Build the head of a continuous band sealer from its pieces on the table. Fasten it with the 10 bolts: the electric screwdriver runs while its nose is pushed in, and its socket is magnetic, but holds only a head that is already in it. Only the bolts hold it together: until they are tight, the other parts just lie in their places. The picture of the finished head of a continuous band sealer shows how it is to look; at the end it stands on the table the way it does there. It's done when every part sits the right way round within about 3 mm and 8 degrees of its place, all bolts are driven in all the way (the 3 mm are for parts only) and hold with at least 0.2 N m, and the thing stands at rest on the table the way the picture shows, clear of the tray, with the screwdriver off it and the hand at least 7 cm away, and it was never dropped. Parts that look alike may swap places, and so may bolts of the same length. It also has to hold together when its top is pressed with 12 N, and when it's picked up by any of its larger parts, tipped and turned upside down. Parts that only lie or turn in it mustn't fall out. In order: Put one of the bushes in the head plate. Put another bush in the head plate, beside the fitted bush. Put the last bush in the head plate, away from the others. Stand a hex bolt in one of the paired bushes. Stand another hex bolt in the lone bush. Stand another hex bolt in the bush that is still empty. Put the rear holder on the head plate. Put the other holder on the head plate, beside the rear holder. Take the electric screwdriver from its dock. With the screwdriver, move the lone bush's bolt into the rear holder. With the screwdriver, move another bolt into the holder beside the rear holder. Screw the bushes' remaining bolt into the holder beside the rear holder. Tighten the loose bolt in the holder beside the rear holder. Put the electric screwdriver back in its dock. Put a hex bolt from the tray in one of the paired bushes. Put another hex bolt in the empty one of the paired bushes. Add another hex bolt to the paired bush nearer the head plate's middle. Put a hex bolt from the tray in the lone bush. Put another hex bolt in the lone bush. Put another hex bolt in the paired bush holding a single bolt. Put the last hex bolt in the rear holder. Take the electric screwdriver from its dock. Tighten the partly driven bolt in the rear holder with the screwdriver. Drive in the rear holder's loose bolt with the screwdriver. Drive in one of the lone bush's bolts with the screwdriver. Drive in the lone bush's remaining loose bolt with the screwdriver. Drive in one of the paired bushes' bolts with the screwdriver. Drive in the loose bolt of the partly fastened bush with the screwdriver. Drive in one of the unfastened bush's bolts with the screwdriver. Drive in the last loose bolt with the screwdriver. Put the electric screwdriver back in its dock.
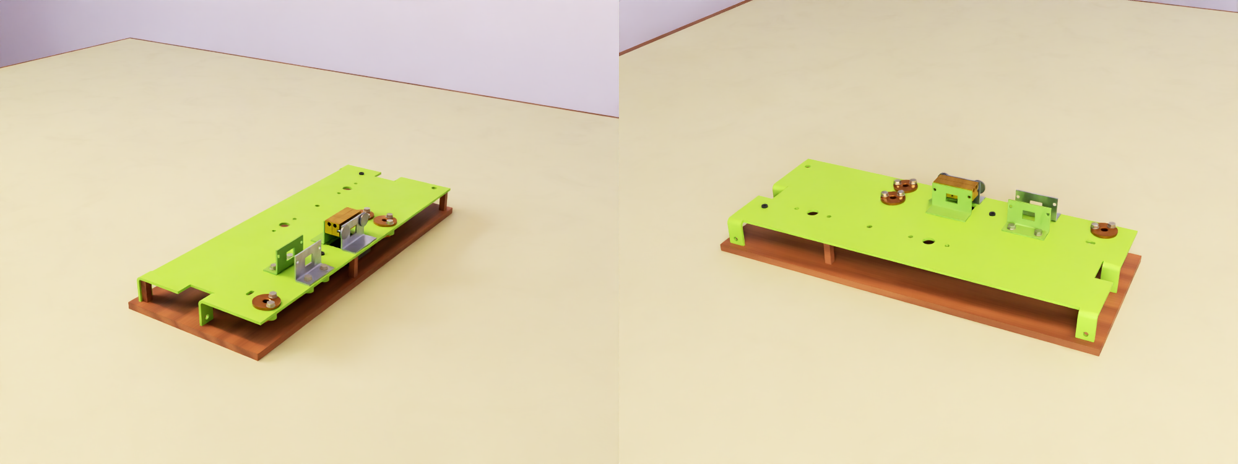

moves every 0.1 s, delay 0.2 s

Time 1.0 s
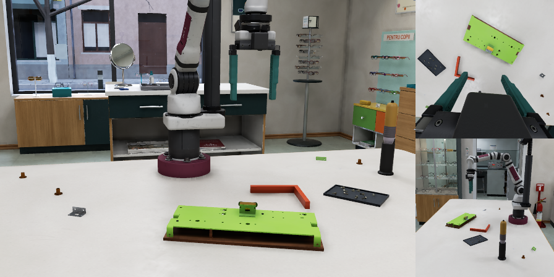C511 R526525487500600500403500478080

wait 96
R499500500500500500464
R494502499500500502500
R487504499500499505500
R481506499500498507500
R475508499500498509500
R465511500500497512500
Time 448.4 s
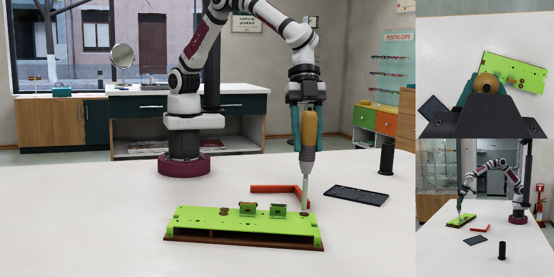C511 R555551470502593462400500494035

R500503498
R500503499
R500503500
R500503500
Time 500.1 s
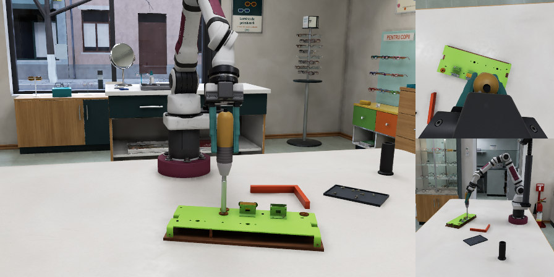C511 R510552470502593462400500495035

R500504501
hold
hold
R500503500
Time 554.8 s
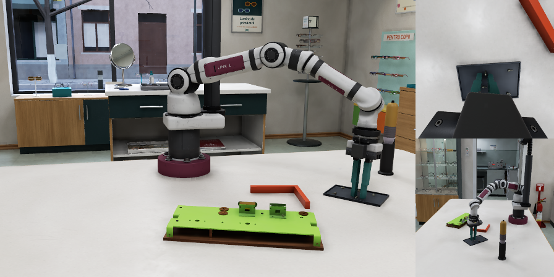C511 R601593518494600494429500570007

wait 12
R500500500
R499499500
R499498499
R499496499499499501500
R499495499499498501500
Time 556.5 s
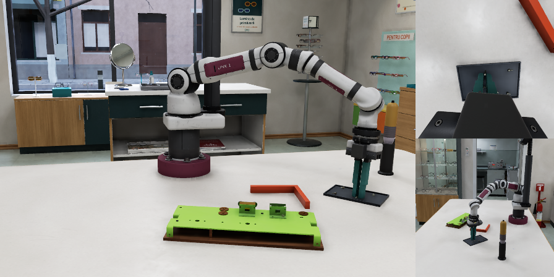C511 R601593518494600494429500570007

R497494500499497501500
R494492498499496502500
R490491494498492504500
R484490490497486507500
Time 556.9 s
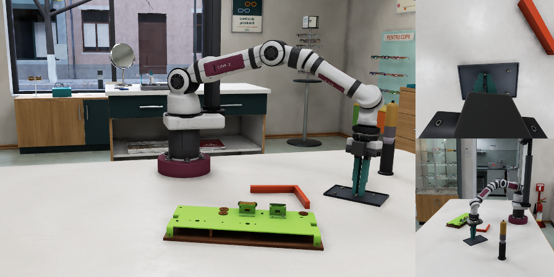C511 R600591518493599492427500568007

R474491486495479512500
R469491482495473515500
R467491481495471517500
R466490481496471518500
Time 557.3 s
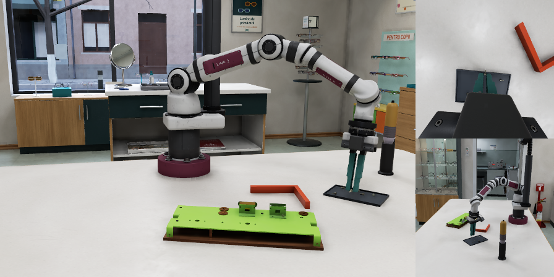C511 R592587513484598484413494549007

R466490483497472519500
R466490484498472520500
R466491485499473521500
R466492485501473522500
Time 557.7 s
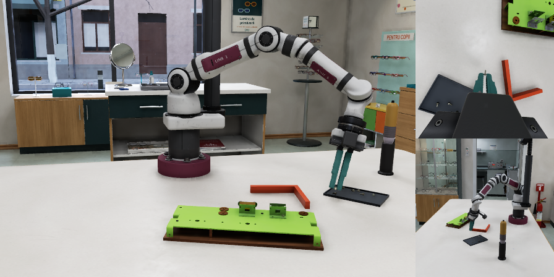C511 R578583505471591471404473511007

R468492485502474523500
R469492485502475524500
R468492486503476524500
R468492485504476524500
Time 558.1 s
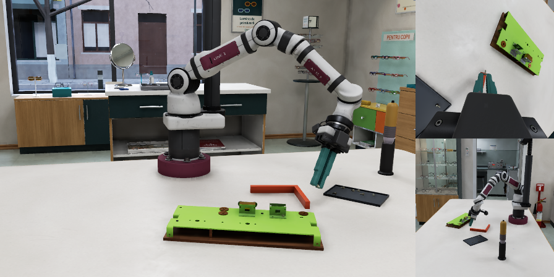C511 R565580499458581458420446476007

R469493485505477525500
R470493485506478526500
R470492487507478526500
R470492488508479526500
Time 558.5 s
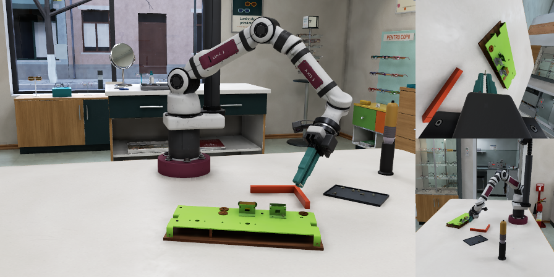C511 R552577493449568447455427449007

R471493489508480526500
R471494490509481527500
R470495491510481527500
R470496491511482527500
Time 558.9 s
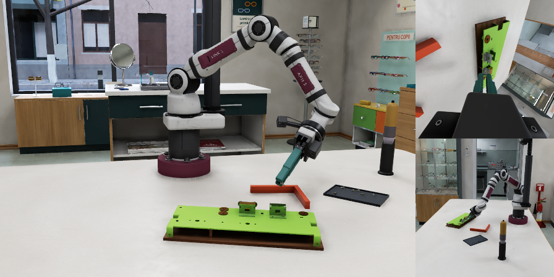C511 R542574488444557439494424435007

R471496490511483527500
R471497490512484527500
R472498490513484527500
R473499491513485527500
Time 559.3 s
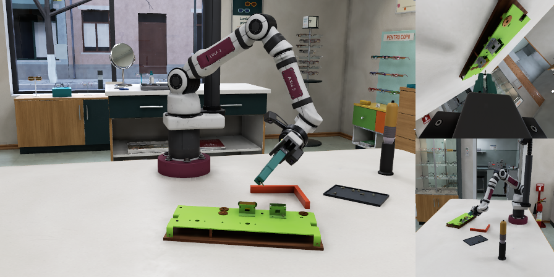C511 R528572484442543431543445429007

R473499492513485527500
R475502493512487525500
R480507495510490519500
R486512497507494513500
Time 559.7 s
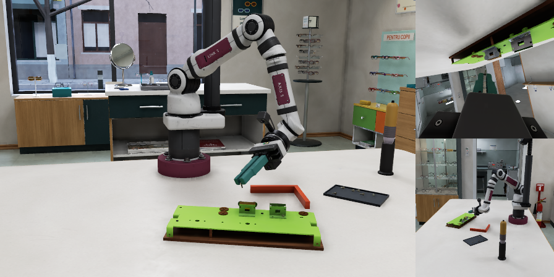C511 R518572481442536427571477433007

R493515498504497507500
R498515499
R500513500
R500510500
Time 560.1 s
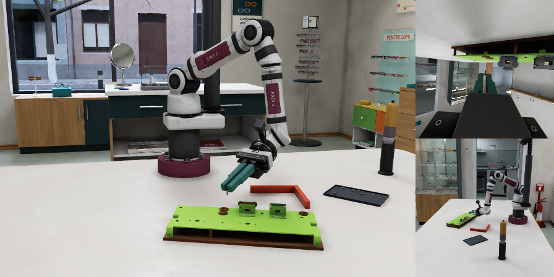C511 R512577479443531424580500440007

R500507500
R500505500
R500504500
R500503501
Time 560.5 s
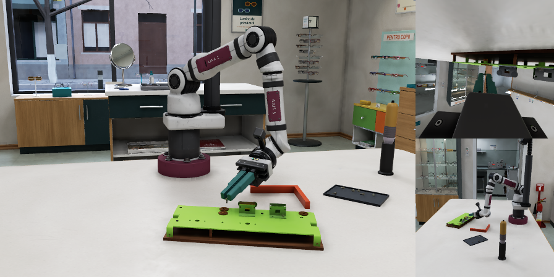C511 R511581479443532424580500440007

R500503501
hold
hold
hold
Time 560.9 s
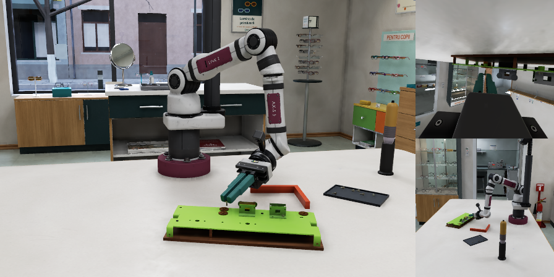C511 R512582479443532424580500440007

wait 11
R499501500
hold
R499501499
R499501499
R500502500
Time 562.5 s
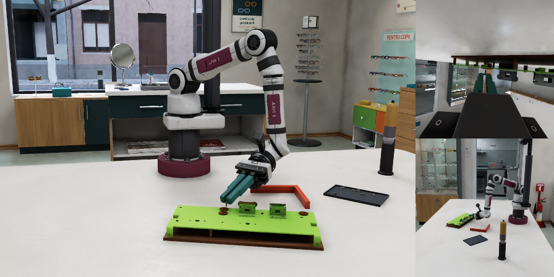C511 R511582479443532424580500440007

R500502500
R500502500
hold
R500501500
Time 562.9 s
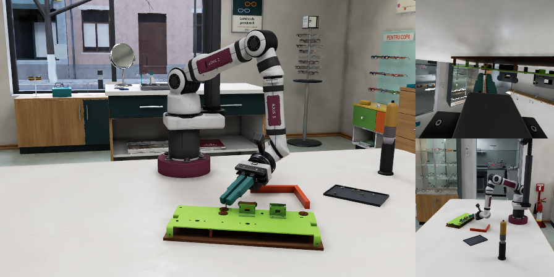C511 R511583479443532424580500440007

R500501500
R500502499
hold
R500502500
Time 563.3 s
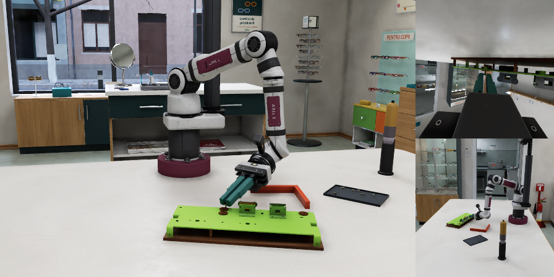C511 R511584479443532424580500440007

hold
R500501500
hold
hold
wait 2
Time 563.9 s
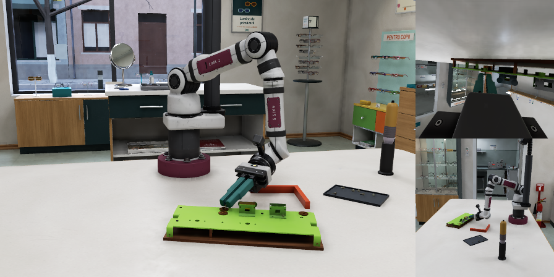C511 R511584479443532424580500440007

hold
R500500500500499500514
R500500500500499500505
hold
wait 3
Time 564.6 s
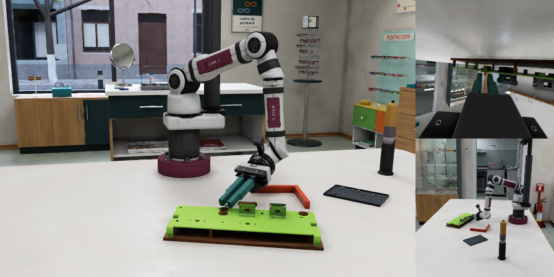C511 R511584479443532424580500440012

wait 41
R500499499
R501497499
R501495499
R500493500
R500489500
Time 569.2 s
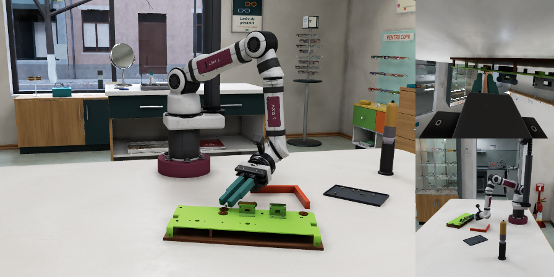C511 R511583479443532424580500440012

R501486500501499499500
R507482500503495497500
R516481501506491493500
R529487504510485487500
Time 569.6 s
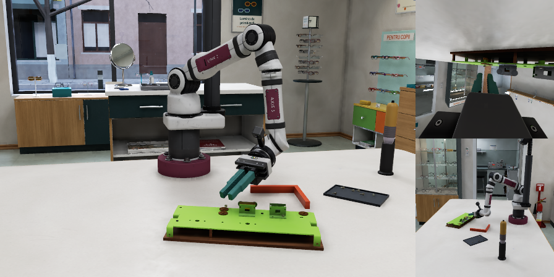C511 R512577479446534423582499443012

R540496509514481482518
R545502512516480480500
R547504514517481479500
R547504515518483480500
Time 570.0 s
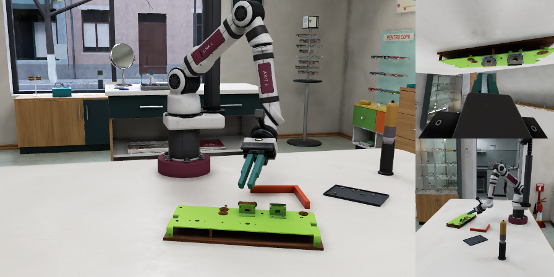C511 R527574482476557421592488463012

R547503516519484481500
R548502517519484483500
R547501518519484485500
R546501519520484488500
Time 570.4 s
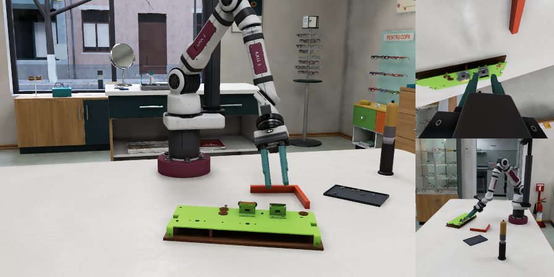C511 R547576488510577437593470479030

R545501519520483490500
R546501519519482493500
R544502520518481496500
R543501521517481500500
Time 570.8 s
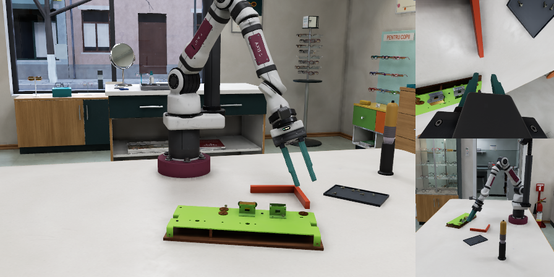C511 R565577497533587464592462492030

R540500522516480503500
R537502521513480505500
R535504519510481506500
R531505518507482507500
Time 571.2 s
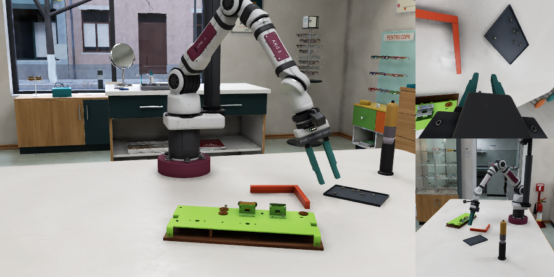C511 R581578505535594494594466509030

R528504518505482508500
R526503517503483508500
R524503515501484508500
R522504514498486508500
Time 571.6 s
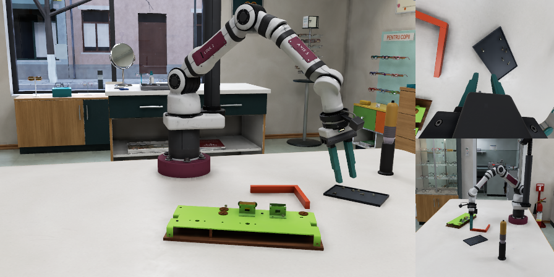C511 R593579513522597509592476531030

R521504513497486509500
R521504512496487508500
R520505511495489508500
R516506508495492506500
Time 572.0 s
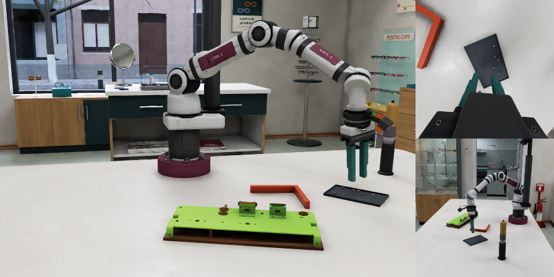C511 R602580518508599508586489550030

R511506505496494504500
R508508503497496502500
R506509502498497501500
R504509502
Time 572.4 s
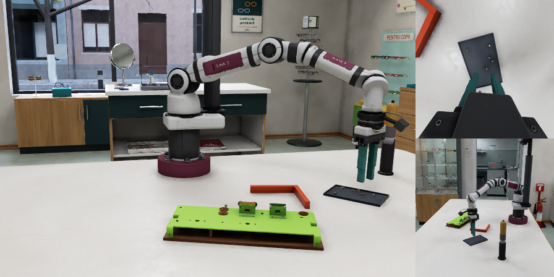C511 R607583521500600503581499558030

R502507502499499500500
R501504501
hold
hold
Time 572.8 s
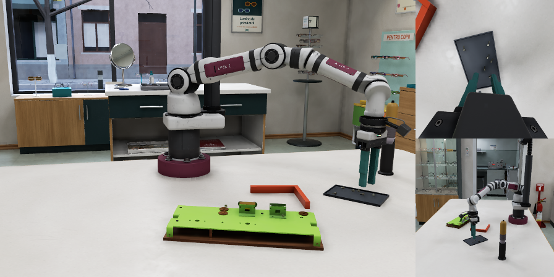C511 R608586522499600501580500560030

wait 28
R500500500500500500484
R500501500
R499502501500500499500
R498504502501501498500
